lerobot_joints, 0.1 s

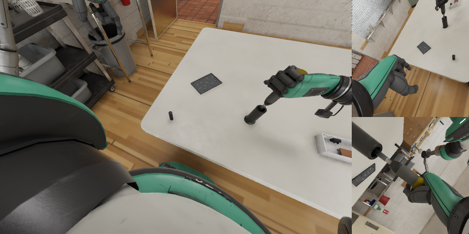R joints 29 29 -9 98 112 -79 -157, 521 -96 221, 63 77 -7, -77 63 -9, 0, tips 35 61 104, 20 35 71, 6 36 72, -9 32 67, -21 31 66. L joints 18 65 32 110 94 -103 -22, 400 411 317, 0 -1 -100, -77 64 0, 33, tips 15 -13 124, 15 -80 125, 6 -43 74, -10 -41 66, -21 -39 59. Torso joints 229. Base. Head 26 54. Camera 125 32 502, 41 25 -88, 43 -90 -6
{"right_j1.pos": 28.7, "right_j2.pos": 29.3, "right_j3.pos": -8.6, "right_j4.pos": 97.6, "right_j5.pos": 111.5, "right_j6.pos": -79.0, "right_j7.pos": -157.1, "right_grip.pos": 0, "right_thumb_x.pos": 34.7, "right_thumb_y.pos": 60.7, "right_thumb_z.pos": 104.4, "right_index_x.pos": 20.1, "right_index_y.pos": 35.5, "right_index_z.pos": 71.1, "right_middle_x.pos": 5.6, "right_middle_y.pos": 36.0, "right_middle_z.pos": 72.0, "right_ring_x.pos": -9.0, "right_ring_y.pos": 31.6, "right_ring_z.pos": 67.2, "right_little_x.pos": -21.3, "right_little_y.pos": 31.3, "right_little_z.pos": 65.9, "left_j1.pos": 17.7, "left_j2.pos": 64.7, "left_j3.pos": 32.2, "left_j4.pos": 109.7, "left_j5.pos": 93.5, "left_j6.pos": -102.9, "left_j7.pos": -21.9, "left_grip.pos": 35, "left_thumb_x.pos": 14.7, "left_thumb_y.pos": -13.2, "left_thumb_z.pos": 124.5, "left_index_x.pos": 15.2, "left_index_y.pos": -79.8, "left_index_z.pos": 125.4, "left_middle_x.pos": 6.3, "left_middle_y.pos": -43.2, "left_middle_z.pos": 74.0, "left_ring_x.pos": -9.9, "left_ring_y.pos": -40.5, "left_ring_z.pos": 66.1, "left_little_x.pos": -21.3, "left_little_y.pos": -39.1, "left_little_z.pos": 59.4, "t1.pos": 229.5, "forward.pos": 0.0, "left.pos": 0.0, "turn_left.pos": 0.0, "pan.pos": 25.6, "tilt.pos": 53.9}

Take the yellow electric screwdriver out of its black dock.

{"right_j1.pos": 31.5, "right_j2.pos": 30.2, "right_j3.pos": -8.4, "right_j4.pos": 99.8, "right_j5.pos": 111.5, "right_j6.pos": -78.6, "right_j7.pos": -152.1, "right_grip.pos": 0, "right_thumb_x.pos": 34.3, "right_thumb_y.pos": 62.7, "right_thumb_z.pos": 103.0, "right_index_x.pos": 20.2, "right_index_y.pos": 45.0, "right_index_z.pos": 58.6, "right_middle_x.pos": 4.7, "right_middle_y.pos": 42.0, "right_middle_z.pos": 55.6, "right_ring_x.pos": -10.2, "right_ring_y.pos": 40.9, "right_ring_z.pos": 51.6, "right_little_x.pos": -20.4, "right_little_y.pos": 40.4, "right_little_z.pos": 47.0, "left_j1.pos": 17.6, "left_j2.pos": 64.7, "left_j3.pos": 32.2, "left_j4.pos": 109.7, "left_j5.pos": 93.5, "left_j6.pos": -102.9, "left_j7.pos": -22.0, "left_grip.pos": 35, "left_thumb_x.pos": 14.7, "left_thumb_y.pos": -12.9, "left_thumb_z.pos": 124.5, "left_index_x.pos": 15.2, "left_index_y.pos": -79.9, "left_index_z.pos": 125.4, "left_middle_x.pos": 6.3, "left_middle_y.pos": -43.2, "left_middle_z.pos": 74.1, "left_ring_x.pos": -10.0, "left_ring_y.pos": -40.4, "left_ring_z.pos": 65.9, "left_little_x.pos": -20.6, "left_little_y.pos": -39.2, "left_little_z.pos": 58.8, "t1.pos": 229.7, "forward.pos": -0.1, "left.pos": -0.1, "turn_left.pos": 0.0, "pan.pos": 25.5, "tilt.pos": 53.9}
